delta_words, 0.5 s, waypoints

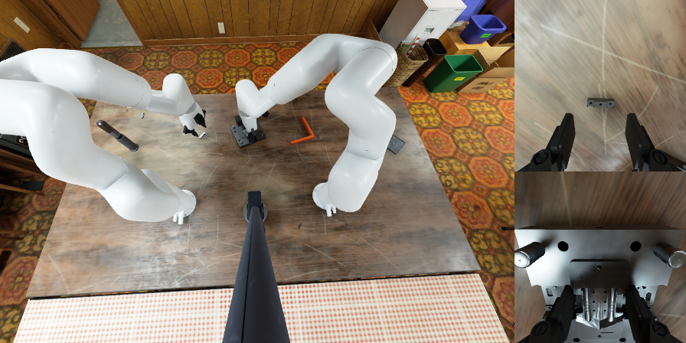R -45 749 519, 0 100 -1, 43 0 -90, 57. L -290 714 507, 0 100 0, 53 0 85, 56. Camera 782, 0 93 36, 100 0 0

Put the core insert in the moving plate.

R right 0 tipaway 0 L down 1 ccw 5 close 32
